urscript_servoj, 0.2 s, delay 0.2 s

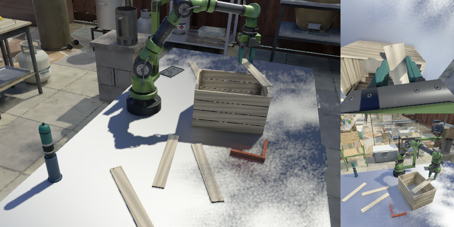R joints -21 27 8 72 -35 97 62, 427 212 240, 1 -2 -100, 88 47 0, 42. Camera 542 -1176 745, -28 81 -51, 94 34 3
servoj([-0.3741, 0.4768, 0.1476, 1.2570, -0.6091, 1.6972, 1.0813])
rq_move(142)

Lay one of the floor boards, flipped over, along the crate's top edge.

servoj([-0.4088, 0.5119, 0.0512, 1.2000, -0.5676, 1.7133, 1.4986])
rq_move(169)
